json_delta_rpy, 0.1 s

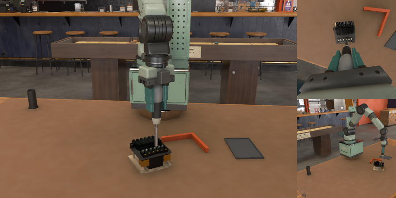R 473 19 208, 0 0 -100, -62 79 0, 35. Camera 1282 79 502, -94 -10 -32, -10 99 0

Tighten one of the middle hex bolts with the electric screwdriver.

{"arm": {"position": {"x": -2.1, "y": -0.6, "z": -2.4}, "grip": 0.00}}
